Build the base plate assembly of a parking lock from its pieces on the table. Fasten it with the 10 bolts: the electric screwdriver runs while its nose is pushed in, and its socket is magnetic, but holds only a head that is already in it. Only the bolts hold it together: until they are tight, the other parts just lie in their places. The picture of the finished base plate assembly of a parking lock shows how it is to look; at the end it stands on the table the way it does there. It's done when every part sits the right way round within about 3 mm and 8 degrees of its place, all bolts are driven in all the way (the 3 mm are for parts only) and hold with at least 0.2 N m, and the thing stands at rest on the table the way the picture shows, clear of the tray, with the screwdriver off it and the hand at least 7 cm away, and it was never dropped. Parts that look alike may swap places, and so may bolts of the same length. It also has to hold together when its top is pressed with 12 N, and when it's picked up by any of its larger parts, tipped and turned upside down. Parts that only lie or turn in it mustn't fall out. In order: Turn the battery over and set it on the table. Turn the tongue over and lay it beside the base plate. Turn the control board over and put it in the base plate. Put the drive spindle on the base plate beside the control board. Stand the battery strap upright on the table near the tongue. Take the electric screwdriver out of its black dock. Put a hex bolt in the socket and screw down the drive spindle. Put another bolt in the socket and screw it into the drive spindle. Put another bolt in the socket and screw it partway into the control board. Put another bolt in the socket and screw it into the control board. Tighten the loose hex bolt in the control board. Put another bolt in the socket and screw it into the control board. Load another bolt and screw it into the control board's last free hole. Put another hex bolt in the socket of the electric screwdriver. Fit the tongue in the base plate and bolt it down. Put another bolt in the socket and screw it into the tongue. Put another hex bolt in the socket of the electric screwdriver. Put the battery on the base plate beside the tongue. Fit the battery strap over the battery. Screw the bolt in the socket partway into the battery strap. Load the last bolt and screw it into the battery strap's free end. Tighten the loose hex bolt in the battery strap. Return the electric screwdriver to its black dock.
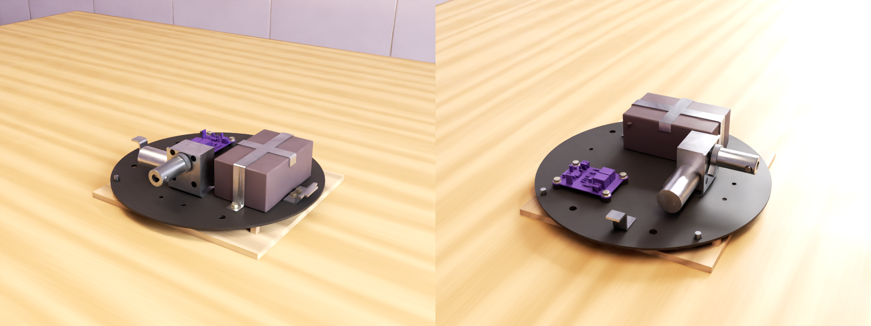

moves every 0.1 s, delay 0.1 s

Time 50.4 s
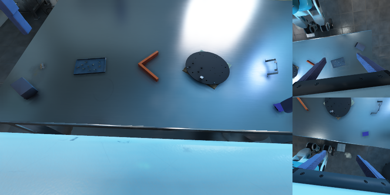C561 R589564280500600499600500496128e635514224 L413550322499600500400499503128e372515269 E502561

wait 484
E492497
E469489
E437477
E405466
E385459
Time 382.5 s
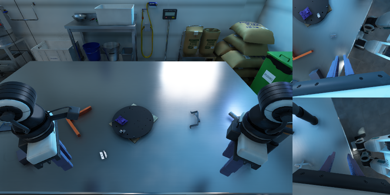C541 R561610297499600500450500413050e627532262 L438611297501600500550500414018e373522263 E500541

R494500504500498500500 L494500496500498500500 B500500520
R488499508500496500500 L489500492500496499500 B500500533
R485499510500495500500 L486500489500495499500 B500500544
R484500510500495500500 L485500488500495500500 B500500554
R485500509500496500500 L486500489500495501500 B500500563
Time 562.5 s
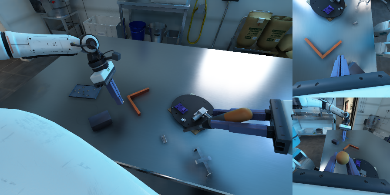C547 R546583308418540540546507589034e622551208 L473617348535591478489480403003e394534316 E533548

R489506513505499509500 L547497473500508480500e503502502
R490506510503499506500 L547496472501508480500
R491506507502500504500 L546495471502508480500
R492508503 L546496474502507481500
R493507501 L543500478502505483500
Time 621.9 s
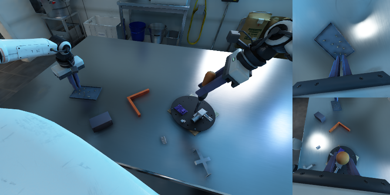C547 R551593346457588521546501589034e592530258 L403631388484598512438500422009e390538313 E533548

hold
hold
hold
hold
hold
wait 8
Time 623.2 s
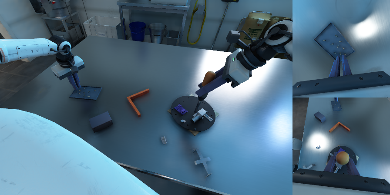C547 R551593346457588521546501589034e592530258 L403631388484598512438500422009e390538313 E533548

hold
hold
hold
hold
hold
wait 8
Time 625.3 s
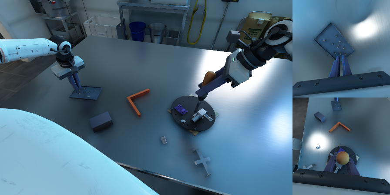C547 R551593346457588521546501589034e592530258 L403631388484598512438500422009e390538313 E533548

hold
hold
hold
hold
hold
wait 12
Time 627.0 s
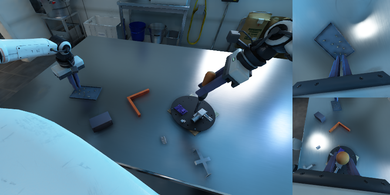C547 R551593346457588521546501589034e592530258 L403631388484598512438500422009e390538313 E533548

hold
hold
hold
hold
hold
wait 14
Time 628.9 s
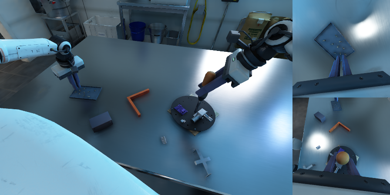C547 R551593346457588521546501589034e592530258 L403631388484598512438500422009e390538313 E533548

hold
hold
hold
hold
hold
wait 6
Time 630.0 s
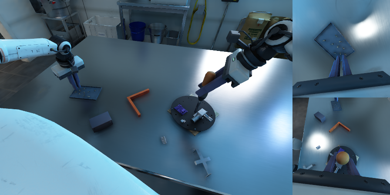C547 R551593346457588521546501589034e592530258 L403631388484598512438500422009e390538313 E533548

hold
hold
hold
hold
hold
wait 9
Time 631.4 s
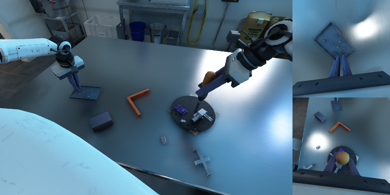C547 R551593346457588521546501589034e592530258 L403631388484598512438500422009e390538313 E533548

hold
hold
hold
hold
hold
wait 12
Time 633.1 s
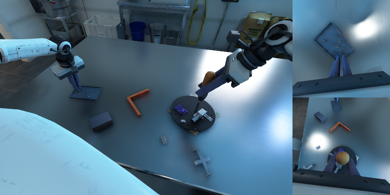C547 R551593346457588521546501589034e592530258 L403631388484598512438500422009e390538313 E533548

hold
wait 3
R501500499
R502502499
R502504500
R502504500
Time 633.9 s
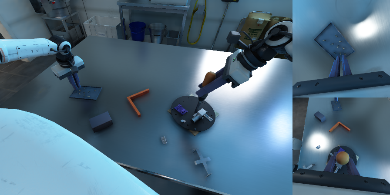C547 R551594346457588521546501589034e592530258 L403631388484598512438500422009e390538313 E533548

R501504499
R501504499
R500504500
R500504500
R500503500
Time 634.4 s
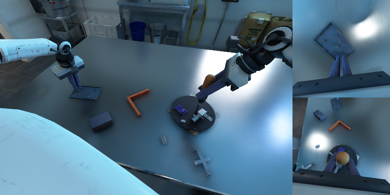C547 R552597346456587521546502589034e592532258 L403631388484598512438500422009e390538313 E533548

R500502500
hold
hold
hold
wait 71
R500501500 L501503500500498500500
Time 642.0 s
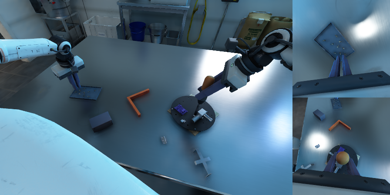C547 R551598346456588521546502589034e592533258 L403631388484598512438500422009e390538313 E533548

R500502500 L503507500500495500500
R500505500 L503509500500496501500
R501508500 L502508500500498501497
R501507500 L500506500
R500506500
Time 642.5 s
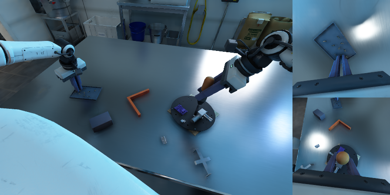C547 R552599346456587521546502589034e592533258 L404634388483598511442499418008e392539315 E533548

hold
R500506501
hold
L500501500500500500509
hold
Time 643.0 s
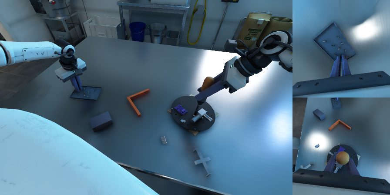C547 R552599346456587521546502589034e592533258 L404634388483598511442499418006e392539315 E533547

hold
L500501501500500500509
R501506500 L500501501500500500509
L500501501500500500509
hold
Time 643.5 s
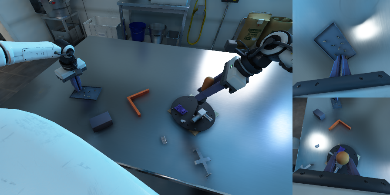C547 R552599346456587521546502589034e592534258 L404634388483598512442500418006e392539315 E533548

L500498500500500500509
R500506501 L500492500
L500488500
L500488500
L500492501
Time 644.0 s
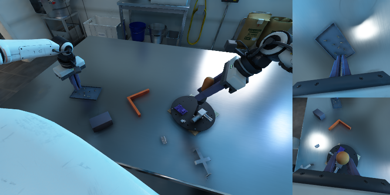C547 R552599346456588521546502589034e592534258 L404630388483598512442500418006e391539314 E533547

hold
hold
R500506500 L501500500
hold
hold
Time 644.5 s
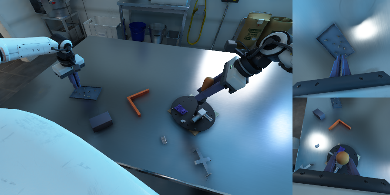C547 R552600346457588521546502589034e592534258 L404629388483598512442500418006e390538313 E533548

R501505501
hold
hold
R500506500
hold
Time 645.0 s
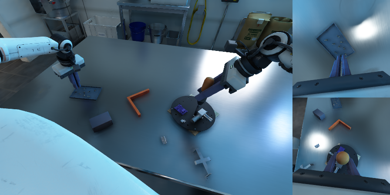C547 R552600346456587521546502589034e592534258 L404629388483598512442500418006e390538313 E533548

hold
hold
hold
hold
hold
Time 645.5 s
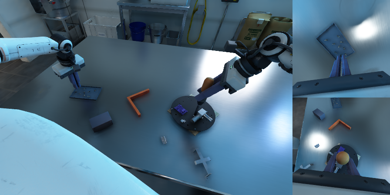C547 R552600346456587521546502589034e592534258 L404629388483598512442500418006e390538313 E533547

hold
hold
hold
hold
hold
